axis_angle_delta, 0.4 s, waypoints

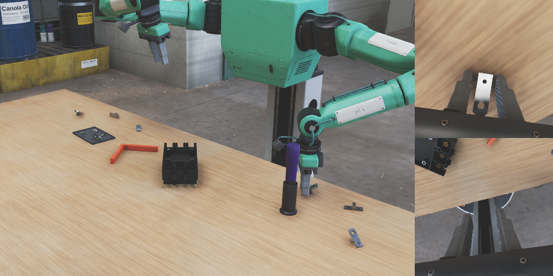R 467 -129 1091, -26 4 -96, -11 -99 -1, 30. L 375 385 775, 0 0 -100, -77 -64 0, 30. Camera 1588 1117 1479, -68 -63 -37, -68 73 1

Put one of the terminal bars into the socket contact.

right position: -0.9 0.3 -5.9; rotation: 0.01 0.93 -0.38 17.2
left position: 0.0 -0.1 -0.2; rotation: -0.19 -0.98 -0.04 0.4; gripper: 0.0
